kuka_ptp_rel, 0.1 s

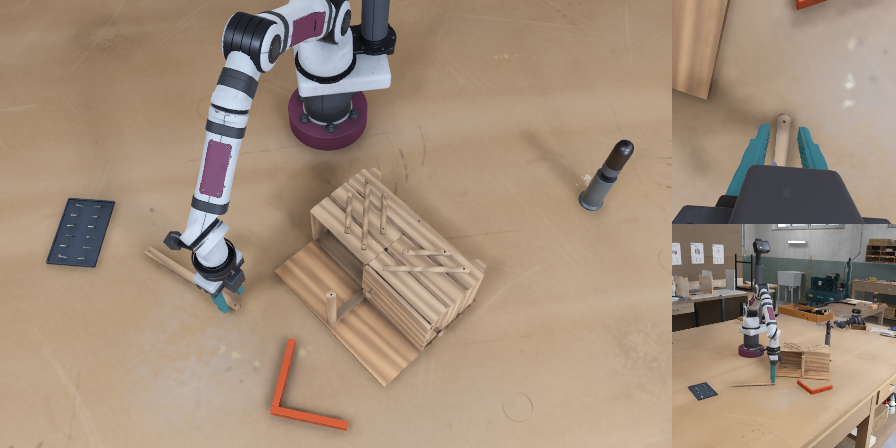R joints 29 50 85 -14 51 -92, 411 -228 35, 0 0 -100, 76 -64 0, 32. Camera 879 -82 1090, -49 5 -87, 13 99 -1

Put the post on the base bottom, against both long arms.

PTP_REL {A1 2.31, A2 -0.66, A3 0.89, A4 0.08, A5 -0.28, A6 -2.23}
GRIP(33.7)
